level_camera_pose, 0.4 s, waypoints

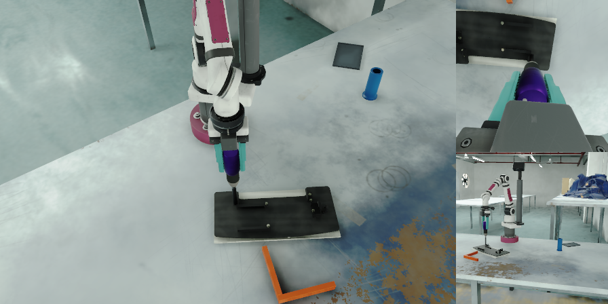R -31 678 540, 1 100 -2, -100 1 -1, 37. Camera 857, -5 76 65, 100 6 0
R492669385501600498400501499037

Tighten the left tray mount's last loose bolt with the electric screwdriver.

R492669385501600498400501499000
